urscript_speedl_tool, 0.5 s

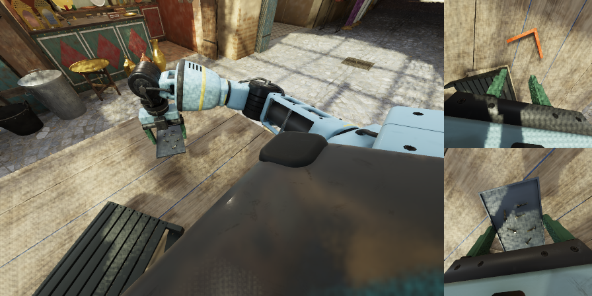R -189 385 371, 0 100 1, 97 0 26, 96. L -533 281 -163, 0 100 0, -75 0 66, 46. Base. Head -45 50. Camera 538, 0 77 64, 100 0 0

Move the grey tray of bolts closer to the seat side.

speedl(in_tool([0.000, 0.000, 0.000, 0.00, 0.00, 0.00]), a=5) # right
rq_move(58) # right
speedl(in_tool([0.000, 0.000, 0.000, 0.00, 0.00, 0.00]), a=5) # left
rq_move(149) # left
set_base([0.003, -0.022, -0.014])
set_head([0.00, 0.00])
